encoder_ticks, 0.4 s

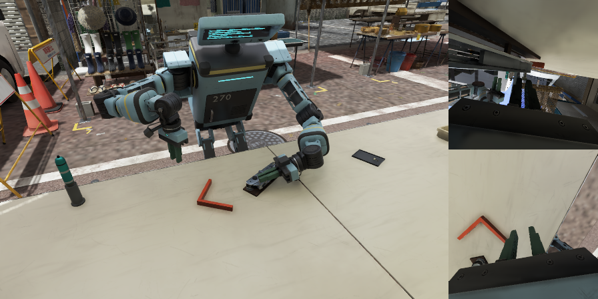R joints 104 68 -67 117 88 -99 108, 446 -347 893, 0 -1 -100, -87 -49 1, 24. L joints 85 13 -58 59 121 -61 97, 593 -60 824, -9 -96 -27, 100 -10 1, 8. Torso joints 355. Base. Camera 1265 -419 1413, -81 26 -52, 32 95 -3
3230,2821,1281,3378,3045,919,3274,24,3015,2193,1392,2714,3430,1360,3153,8,355,0,0,2048

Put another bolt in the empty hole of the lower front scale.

3230,2821,1281,3378,3045,920,3274,24,2997,2183,1413,2691,3448,1348,3113,0,355,0,0,2048
